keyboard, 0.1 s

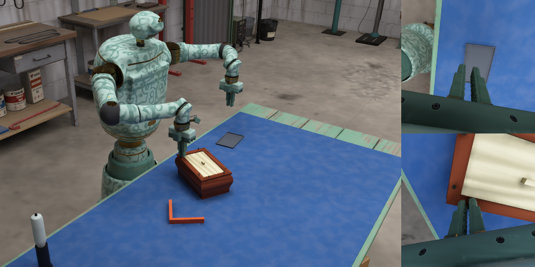R -57 970 1714, 2 100 -1, 82 -2 -57, 6. L 170 913 2136, 0 100 0, 83 0 -56, 11. Base. Camera 1087, 1 45 89, 100 -2 0

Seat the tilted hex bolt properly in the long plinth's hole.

R> f2 x6
